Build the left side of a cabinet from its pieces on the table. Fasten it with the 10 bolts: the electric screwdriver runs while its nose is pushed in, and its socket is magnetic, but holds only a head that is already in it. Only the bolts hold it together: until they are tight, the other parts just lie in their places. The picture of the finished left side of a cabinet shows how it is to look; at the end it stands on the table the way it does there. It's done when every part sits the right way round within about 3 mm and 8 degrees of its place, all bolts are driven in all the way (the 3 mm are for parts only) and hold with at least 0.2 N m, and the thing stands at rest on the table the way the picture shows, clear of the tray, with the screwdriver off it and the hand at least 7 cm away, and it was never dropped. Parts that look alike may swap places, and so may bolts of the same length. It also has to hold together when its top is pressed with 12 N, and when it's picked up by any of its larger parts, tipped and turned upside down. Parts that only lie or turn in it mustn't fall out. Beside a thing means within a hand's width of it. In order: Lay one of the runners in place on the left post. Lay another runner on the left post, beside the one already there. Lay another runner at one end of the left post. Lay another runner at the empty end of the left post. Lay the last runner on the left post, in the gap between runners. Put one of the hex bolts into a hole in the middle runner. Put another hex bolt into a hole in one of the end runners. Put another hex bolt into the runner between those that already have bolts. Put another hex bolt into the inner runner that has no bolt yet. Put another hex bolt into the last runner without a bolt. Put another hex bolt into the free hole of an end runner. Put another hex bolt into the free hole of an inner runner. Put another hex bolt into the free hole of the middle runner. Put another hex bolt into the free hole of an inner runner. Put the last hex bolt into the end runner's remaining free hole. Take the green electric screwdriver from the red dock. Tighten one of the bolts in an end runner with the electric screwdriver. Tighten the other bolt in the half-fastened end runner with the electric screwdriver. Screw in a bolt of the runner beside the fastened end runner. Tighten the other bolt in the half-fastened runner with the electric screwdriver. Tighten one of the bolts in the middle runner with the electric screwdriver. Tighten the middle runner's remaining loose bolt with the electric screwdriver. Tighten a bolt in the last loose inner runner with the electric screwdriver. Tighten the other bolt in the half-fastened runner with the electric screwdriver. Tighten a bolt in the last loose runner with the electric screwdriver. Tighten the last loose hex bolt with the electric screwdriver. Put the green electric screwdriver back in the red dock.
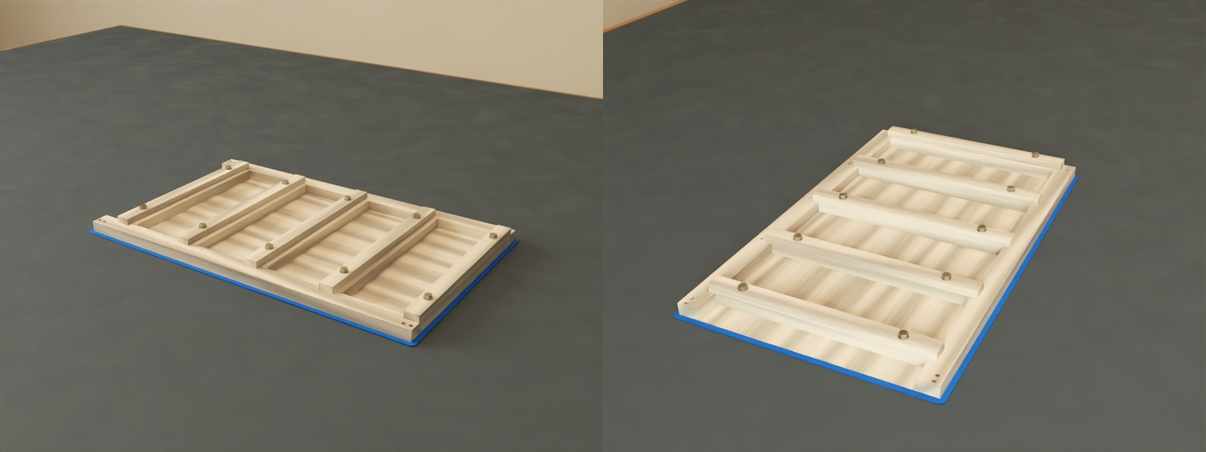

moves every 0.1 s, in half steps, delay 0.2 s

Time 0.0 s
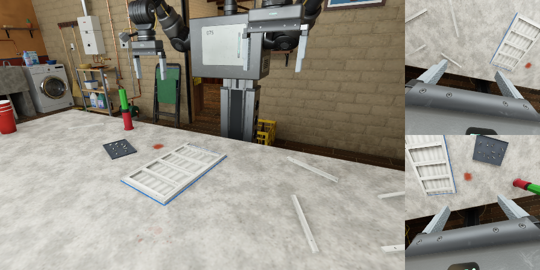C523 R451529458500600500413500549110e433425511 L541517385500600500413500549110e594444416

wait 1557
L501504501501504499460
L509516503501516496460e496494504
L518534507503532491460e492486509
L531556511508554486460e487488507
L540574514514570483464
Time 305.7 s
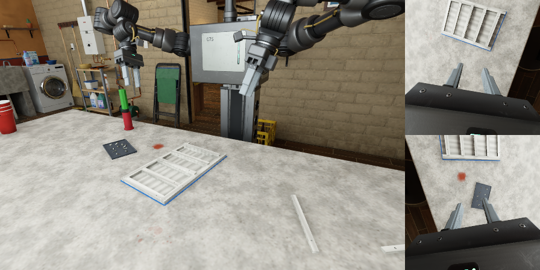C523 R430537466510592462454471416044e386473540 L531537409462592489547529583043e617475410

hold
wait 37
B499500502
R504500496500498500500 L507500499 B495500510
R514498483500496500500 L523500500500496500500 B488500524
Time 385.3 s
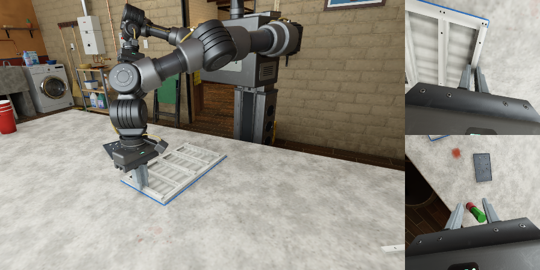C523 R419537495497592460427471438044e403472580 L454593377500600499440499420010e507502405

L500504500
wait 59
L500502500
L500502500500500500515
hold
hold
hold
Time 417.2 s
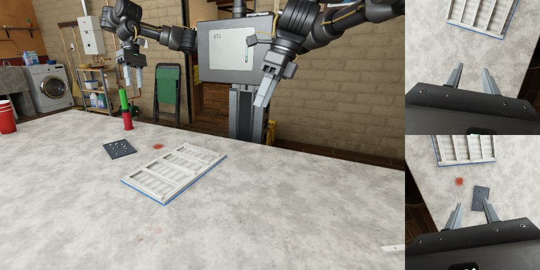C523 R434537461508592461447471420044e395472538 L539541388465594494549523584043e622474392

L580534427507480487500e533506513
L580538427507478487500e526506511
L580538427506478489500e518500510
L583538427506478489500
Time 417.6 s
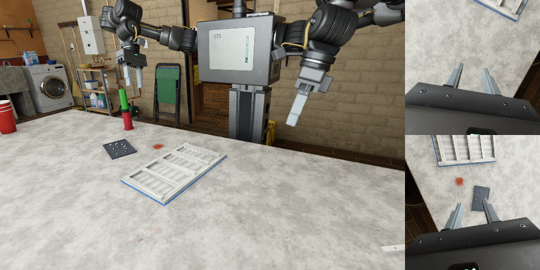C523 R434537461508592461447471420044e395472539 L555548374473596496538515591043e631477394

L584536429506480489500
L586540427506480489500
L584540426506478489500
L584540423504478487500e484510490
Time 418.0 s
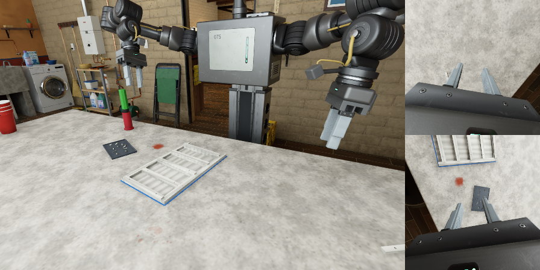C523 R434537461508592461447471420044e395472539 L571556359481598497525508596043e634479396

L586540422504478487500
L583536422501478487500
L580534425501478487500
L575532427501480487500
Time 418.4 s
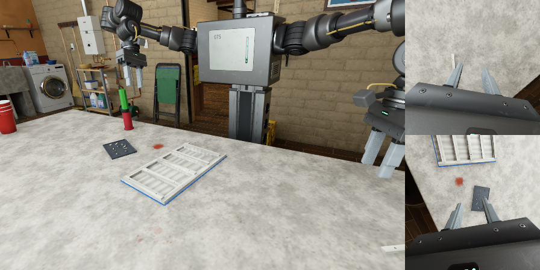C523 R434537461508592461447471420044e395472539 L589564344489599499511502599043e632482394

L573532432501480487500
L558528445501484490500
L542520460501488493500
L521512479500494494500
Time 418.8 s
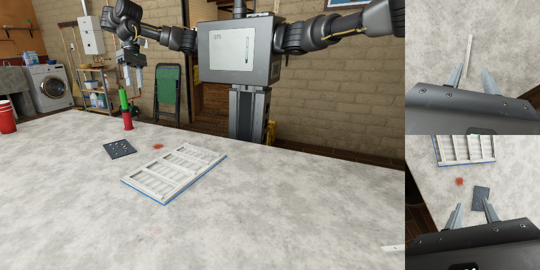C523 R434537461508592461447471420044e395472539 L604570329497600500497500600043e622486389

L508504491
hold
hold
hold
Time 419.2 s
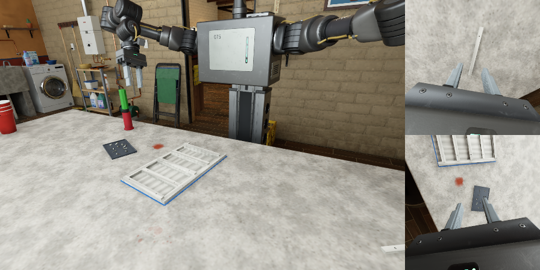C523 R434537461508592461447471420044e395472539 L608572326500600500493500600043e613490386

hold
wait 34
L500502500500500500482
L499512501
L494526503
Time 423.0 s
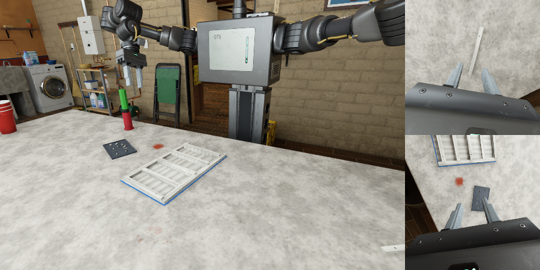C523 R434537461508592461447471420044e395472539 L608572325500600500493500600043e613490386

L493544504
L493558504
L496566507
L496566507
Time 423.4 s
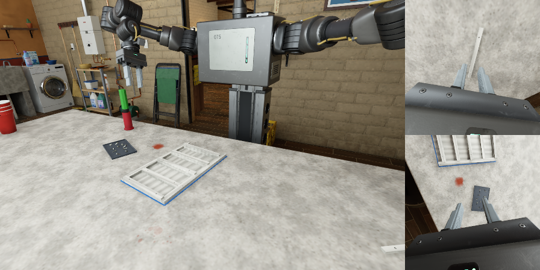C523 R434537461508592461447471420044e395472539 L607577326500600500493500600025e614492386

L494556506499498501500
L496546504
L497532503
L500524500500500500500
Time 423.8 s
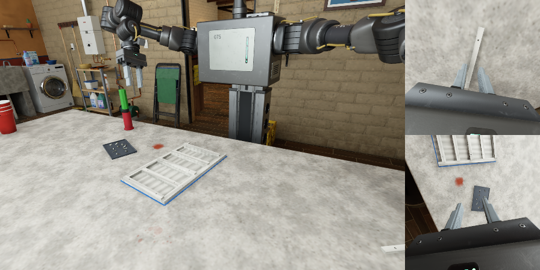C523 R434537461508592461447471420044e395472539 L606590327500600500493500600025e614500386

L500518500
L500512500
hold
hold
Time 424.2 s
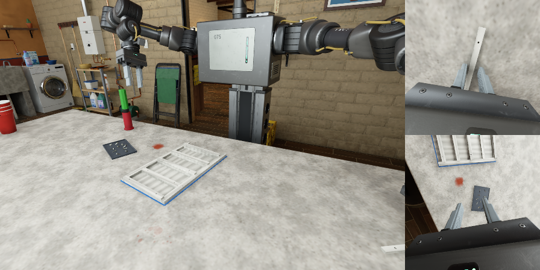C523 R434537461508592461447471420044e395472539 L606596327500600500492500600025e613503386

L500500500500500500474
hold
hold
hold
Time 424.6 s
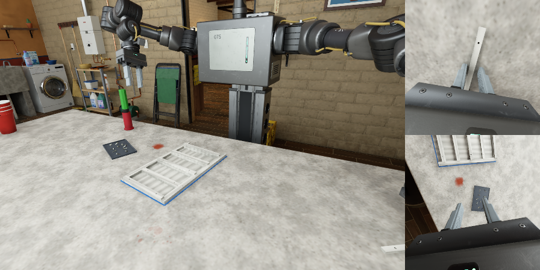C523 R434537461508592461447471420044e395472539 L606597327500600500492500600026e613504386

L501500501
hold
hold
hold
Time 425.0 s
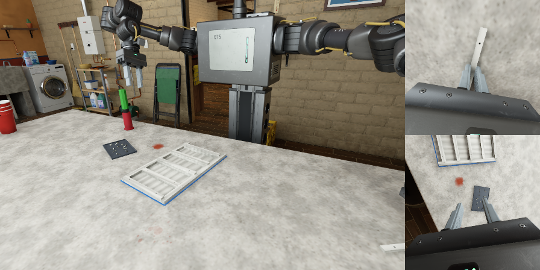C523 R434537461508592461447471420044e395472539 L606597328500600500492500600010e613504386

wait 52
R500500500500500500490
R504502499499492501500 L500494500
R508504494499480501500 L500486500
R518508487496460504500 L492474506501504504500
R527512479493438507500 L479464516501510510500
R534516474489424509500 L456464533502522518500
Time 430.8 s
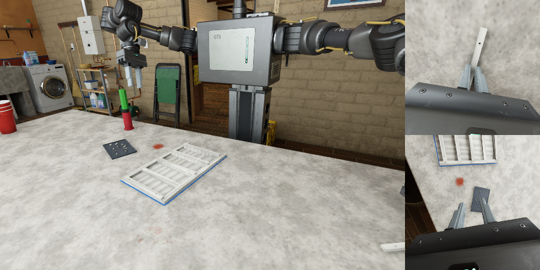C523 R434537461509592461452470418034e395473538 L606595327500600500492500600010e613503386

R538516473484418507500e497520480 L437470553502532527500
R541516473480416506500 L421476566499540535500
R539516471476416507500 L411478570497542540500
R539516471472418506500 L408478573495544542500
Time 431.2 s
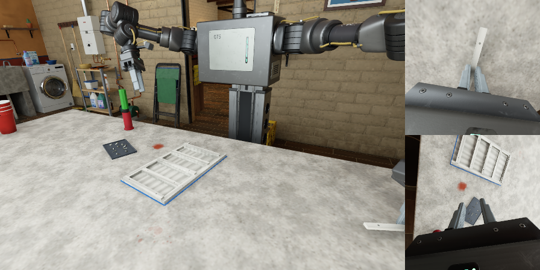C523 R441540456523590463497463407034e394477535 L598589333489599501506499600010e623498389

R538514470469420506500 L408476573493542544500
R538514470465420504500e503522477 L409474575490542544500
R539514471460422506500 L409474578488542544500
R539514471456422504500 L409474578483540543500
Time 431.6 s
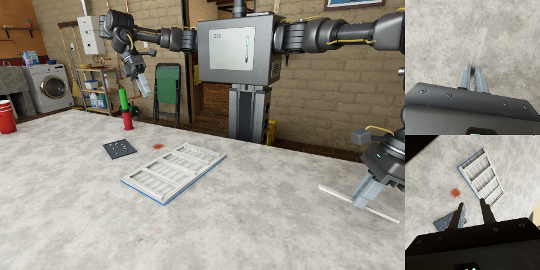C523 R448544450540585466548449429034e394482530 L580584348463593505534509594010e637498395

R537516472455426503500 L409474575482538544500
R535518473452428503500 L408474573478536545500
R535516473448430502500 L410474571476534547500e520516514
R537514472443430500500 L410474571473532547500
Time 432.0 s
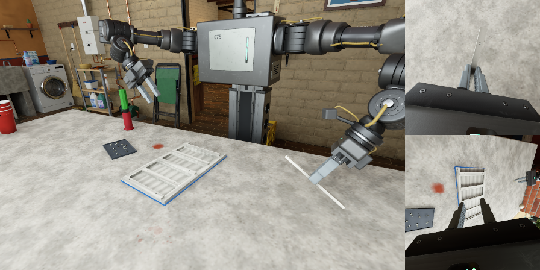C523 R456546444555577468576438480034e395487524 L562579363440580509552530580010e646501400

R537512472441434500500 L411474570472530545500
R537514472438436500500 L408476573469528545500
R538512470435440500500 L410472571468524547500
R537514472434444499500 L410472574468520547500
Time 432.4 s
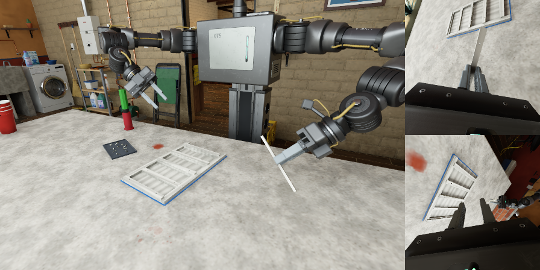C523 R463550438569566471572442539034e396492519 L544574377421560512555559559010e649505402

R537512472432446498500 L413472574465518547500e470538485
R537510472428448496500e515526467 L411472575464516548500
R537512472425452496500 L413472574462512547500
R535512470424456495500 L418474571463510545500
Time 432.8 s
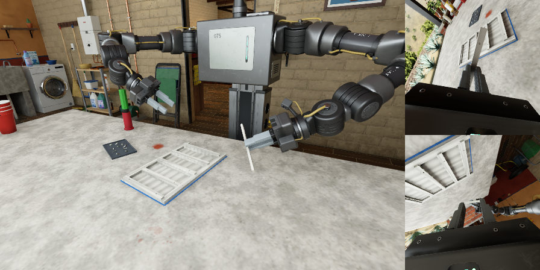C523 R471552432580554474546471584034e398499512 L527568392408537514539585535010e645512400

R535512470422458496500 L424474565465506544500
R534512472421462495500 L439478553471504536500e446552489
R535512470419466493500 L456482541480502526500
R535512470418470492500 L478490523489500514500
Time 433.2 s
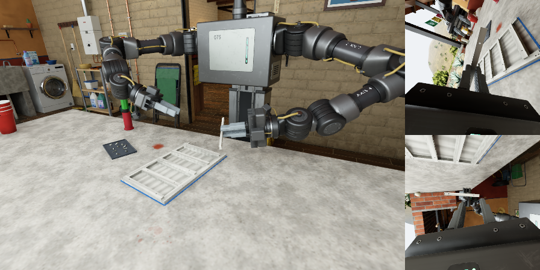C523 R478554426589539478516519597034e402504505 L510562406402510515512599509010e635524397

R537512472417474493500
R537512472415478492500e535540462 L499500501
R534512472414480491500e542534455
R531512472417484491500
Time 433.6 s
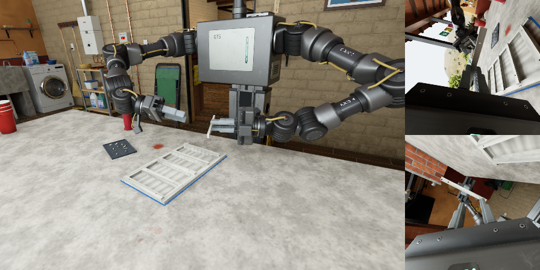C523 R485556420595523481498569573034e407513498 L504560411401500515500600500010e629529396

R530514473422490491500
R525510480436494490500
R520506489453496493500
R511500494473498496500
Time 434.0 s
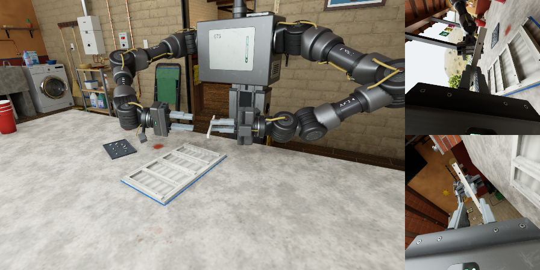C523 R492559414598507484497597522034e417520488 L504560411401500515500600500010e629529396

R506500497
hold
hold
hold
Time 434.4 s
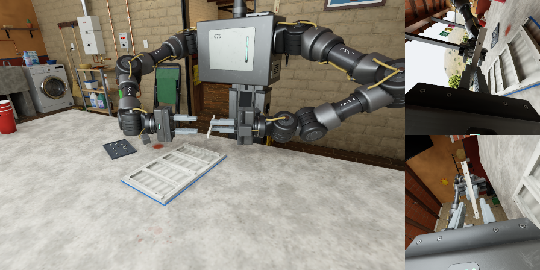C523 R494560413599500485500600500034e423525483 L504560411401500515500600500010e629529396

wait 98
R490500501 L493502499503500494500
R476500504504500501500 L484508496507500484500
R451504507517500508500 L469520489514498469500
R425510507534502517475 L456532482522496452500
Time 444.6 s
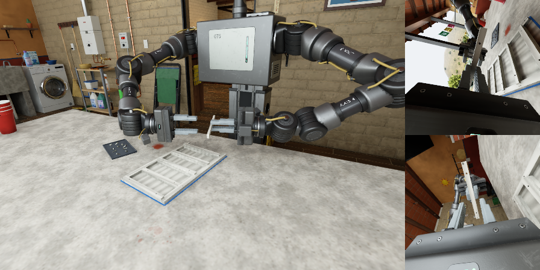C523 R494560413599500485500600500034e423525483 L504560411401501515501600500010e628529396

R405518508550506527500 L448538476528492440500
R400524508565510534500 L446542472529488436500e415434458
R395524506572516538500 L448540471528484435500
R393524506574522539500 L450538471525480435500
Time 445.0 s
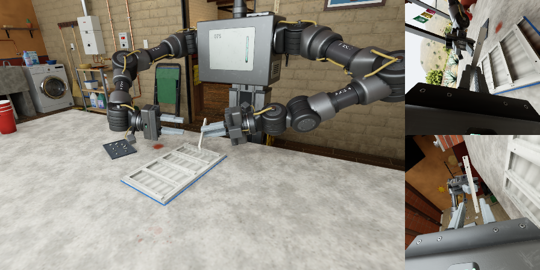C523 R481562414598513485490597521027e417518487 L496566408405527515529595515010e620522391

R391522505572528541500 L450536471522474432500
R393522506568534542500 L450538473521472433500
R395522512567540543500 L450538473518468433500
R403526525562544542500e504424501 L453538473515466433500
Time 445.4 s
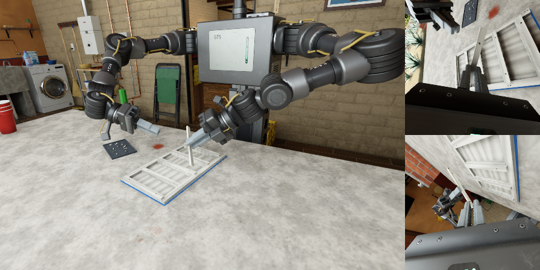C523 R459567415588545486475570567007e413502488 L486574402423563512562569536010e598509384

R411530542557548542500e497432514 L456534473511464435500
R418536560554552545500e492440523 L457532472507462436500
R427538571548554545500e486458528 L462532476502462441500
R434534570541554541500e479476533 L465526479500464446500e328490600
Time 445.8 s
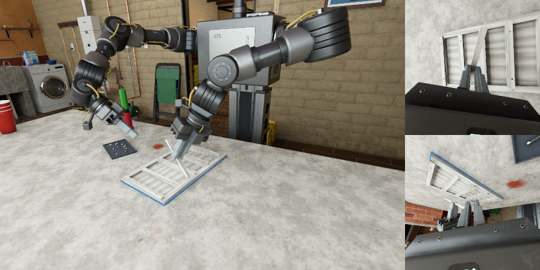C523 R439572420568573489487527595007e414487489 L476581396456589507575533558010e565497388

R435536571537556542500e473494536 L470524482498470453500
R434538573533560544500e471512538 L473514485497478466500
R431538573529562545500e468528541 L482508493497486480500
R431536573524564547500e471530538 L491506497
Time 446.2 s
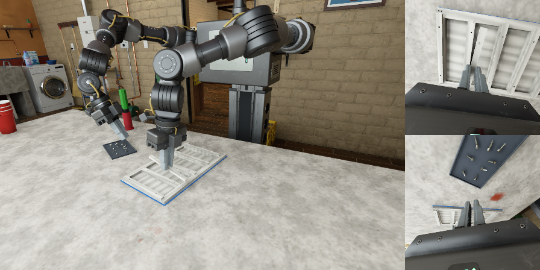C523 R425579434540591493522498597007e409482496 L469587391491600501565505576010e531496407

R442528561516556541500
R459522544509540531500 L501502499500500500500
R476514527506524520500
hold
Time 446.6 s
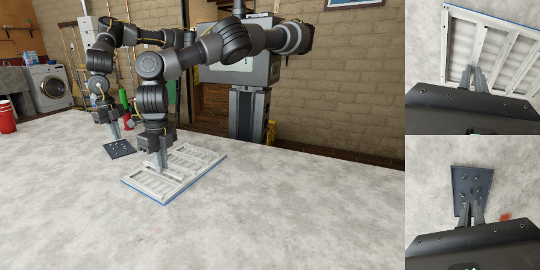C523 R411586448509600498562496578007e403487504 L467588390500600500560500580010e521500417

R497502503500504503500
hold
hold
hold
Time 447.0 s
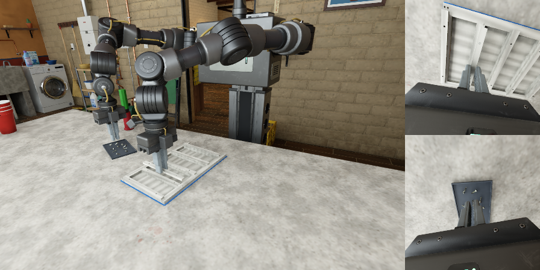C523 R408588451500600500571500571007e403487505 L467588390500600500560500580010e520500418

hold
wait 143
R500508500 L497506503
R500518500 L492514506
R501530499501502501500 L489522509
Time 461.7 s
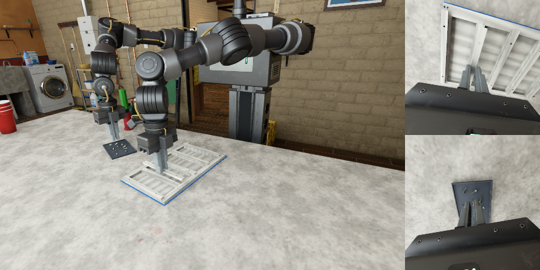C523 R408588451500600499571500571007e403487505 L467588390500600500560500580010e520500418

R501534499 L487524507
R503530500 L489520506501500501500
R500520500500502500500 L494512503
R501510501 L499508501
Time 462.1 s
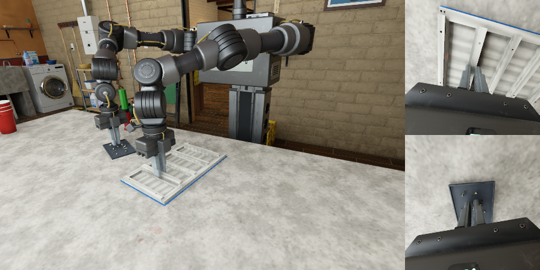C523 R408594451500600500571500570007e403490503 L465593392500600500560500580010e518504421

L500506500
hold
hold
R500504500500500500493
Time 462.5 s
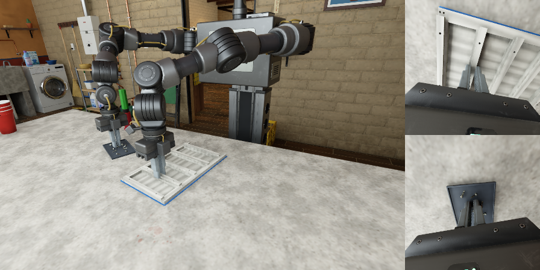C523 R408595451500600500572500569007e403492503 L464594392500600500560500580010e517506423

hold
hold
hold
hold
hold
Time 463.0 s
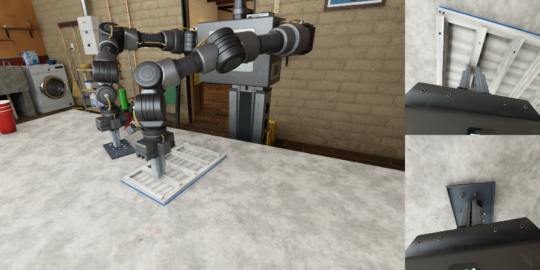C523 R408595451500600500572500569001e403492503 L464594392500600500560500580010e517506423

R499502499500500500500
hold
hold
hold
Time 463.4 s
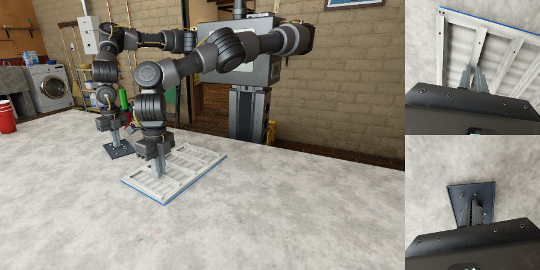C523 R408595451500600500572500570002e403492503 L464594392500600500560500580010e517506423

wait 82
L499502501501500499515
hold
hold
hold
R499500501 L501498499
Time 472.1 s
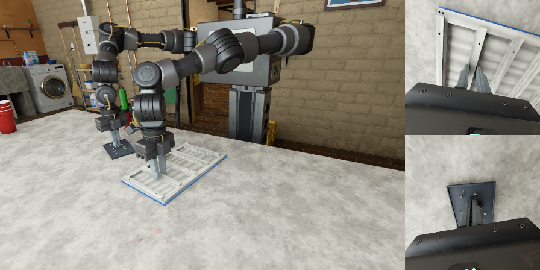C523 R408595451500600500572500570002e403492503 L464594392500600501560499580024e516507424

R500492500 L501490499
R507482499499500496500 L501480504500500503500
R527470493493496487500 L503468517506500508500
R552468487486494477500 L504458535513498518485
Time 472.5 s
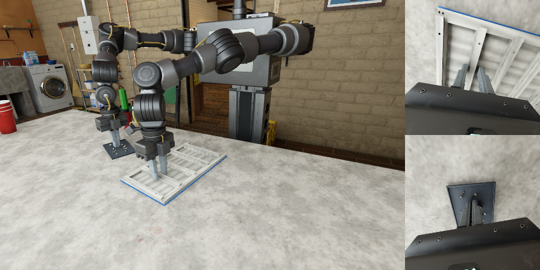C523 R408595451500600500572500570002e403492503 L464594392500600501560499580025e516506423

R580468478474490466500 L502456558521498532500
R600472473469490458500 L499454575529498542500
R607474471464488454500 L500452585533498549500
R610474471463488452500 L503452590536496549500
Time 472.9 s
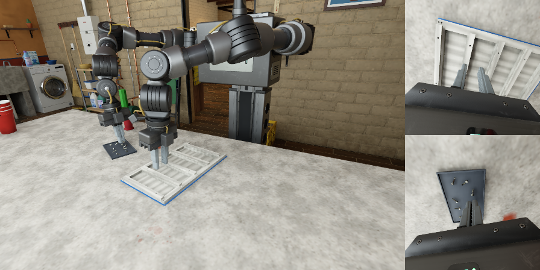C523 R417589449514599491569497572002e400491509 L464587399489599508560500580023e529499408

R610470471462488454500 L506454590537496551500
R610470471462488454500 L505456592537498551500
R607470474462490456500e490558533 L505458589536498549500
R597472478464492459500 L502464586534498545500
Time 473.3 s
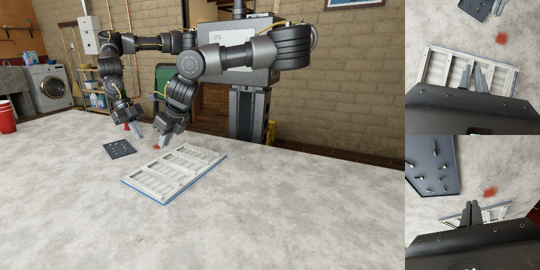C523 R439584443544585470562495579002e395499519 L465577416457586528557502582010e555506392

R572476484473494470500 L495478571527500535500
R542484491482498482500 L486492554519500524500
R518492496490500490500 L483504534
L486508520504500504500
